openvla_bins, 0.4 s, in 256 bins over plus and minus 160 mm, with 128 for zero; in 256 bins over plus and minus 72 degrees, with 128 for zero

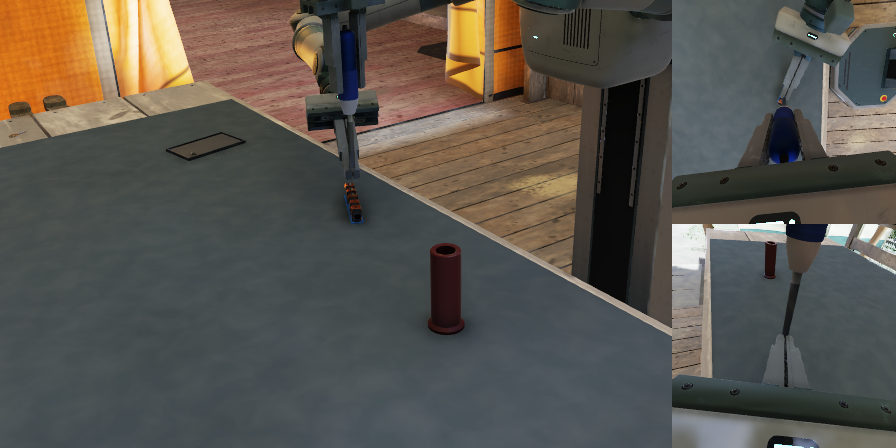R 27 -93 1366, 12 81 -58, -99 10 -6, 1. L 19 -228 1287, 6 90 43, 82 -29 49, 33. Base. Camera 573, -6 -90 -42

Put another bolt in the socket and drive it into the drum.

128 128 128 128 128 128 0 128 128 128 129 134 131 45 128 128 128
